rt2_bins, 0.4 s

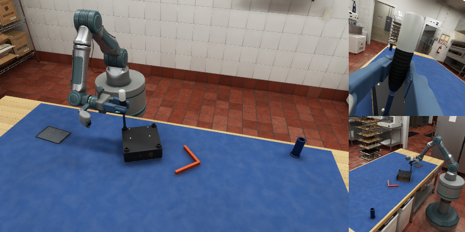R 541 269 209, 7 100 -1, 100 -7 0, 26. Base. Camera 1429 695 884, -79 -17 -59, -23 97 3

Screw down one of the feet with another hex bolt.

0 129 128 128 128 128 128 255 128 128 128
